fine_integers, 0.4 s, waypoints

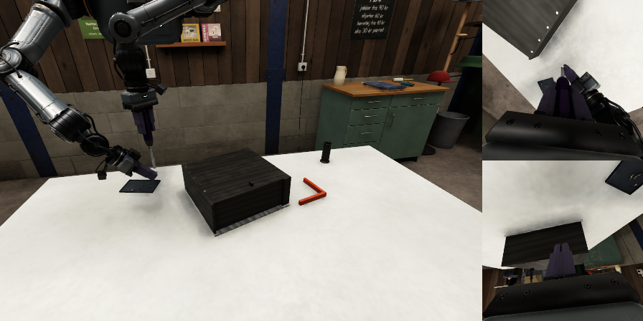R 419 -36 149, -13 67 -73, -98 -19 0, 2. L 412 -22 323, 0 0 -100, 68 -74 0, 27. Base. Camera 1208 74 581, -85 24 -46, 28 96 -2
41919,-3579,14864,-19721,16168,7774,186,41221,-2227,32272,29251,11404,-6,2733,0,0,0

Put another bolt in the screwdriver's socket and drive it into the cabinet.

41907,-3601,14861,-19721,16166,7774,0,41691,-1879,31450,29407,11019,-19,0,0,0,0
